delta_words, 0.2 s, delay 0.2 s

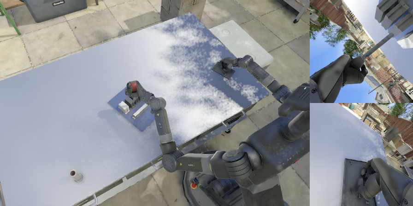R 559 1245 1019, -10 100 0, -43 -4 90, 5, tips 18 32 106, 18 62 108, 6 43 74, -10 40 66, -21 39 60. L -134 1013 662, -100 4 0, 0 -10 -100, 0, tips 35 -62 103, 20 -36 71, 5 -35 71, -9 -30 66, -21 -29 65. Base. Camera 1244, 4 87 50, 100 -4 0

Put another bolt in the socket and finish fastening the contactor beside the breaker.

R right 1 down 2 close 2t500502501i500496500m500500500r500500499l500500500 L up 1 away 1 tipaway 0t499497499i501493484m500490485r499488489l499488483 B500500500
